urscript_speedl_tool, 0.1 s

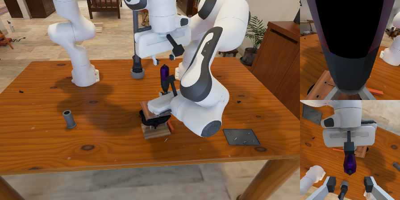R 55 287 594, 9 100 1, -90 9 -43, 52. L 66 452 604, -44 18 88, 88 -9 46, 10. Camera 669, 1 63 78, 100 -1 0

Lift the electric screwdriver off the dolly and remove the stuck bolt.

speedl(in_tool([0.000, 0.000, 0.000, 0.00, 0.00, 0.00]), a=5) # right
rq_move(88) # right
speedl(in_tool([0.000, 0.000, 0.000, 0.00, 0.00, 0.00]), a=5) # left
rq_move(233) # left
